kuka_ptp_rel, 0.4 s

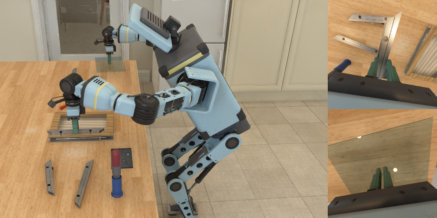R joints 99 76 -63 61 -97 92 -22, 464 -688 70, 0 0 -100, 9 -100 0, 8. L joints 132 50 -89 78 -85 100 30, 587 370 194, -1 0 -100, 3 -100 0, 23. Torso joints 330. Base. Camera 404 1752 1043, -12 -87 -48, -99 11 4

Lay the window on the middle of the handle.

R: PTP_REL {A1 1.11, A2 1.61, A3 1.91, A4 14.80, A5 0.96, A6 4.49, A7 5.42}
R: GRIP(0.0)
L: GRIP(0.1)
